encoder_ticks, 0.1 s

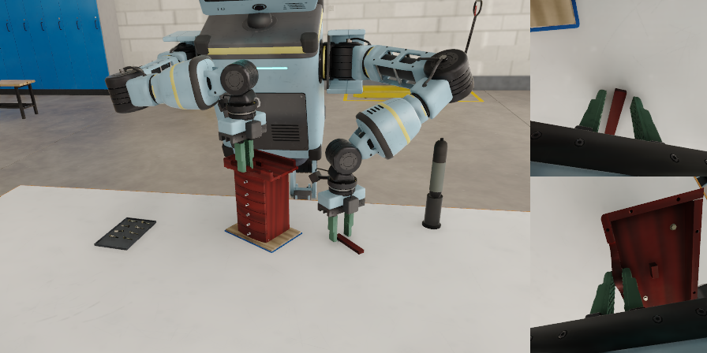R joints 111 9 -81 95 -93 98 26, 447 24 205, -1 0 -100, -85 52 1, 12. L joints 119 49 -126 115 -103 59 110, 415 252 17, 0 0 -100, -66 75 0, 36. Torso joints 418. Base. Camera 1378 272 575, -90 -19 -38, -20 98 -4
3313,2154,1122,3128,988,3167,2349,12,3398,2605,620,3361,873,2724,3305,36,418,0,0,2048

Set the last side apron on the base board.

3311,2153,1119,3126,987,3166,2347,0,3395,2604,620,3360,870,2722,3305,36,418,0,0,2048
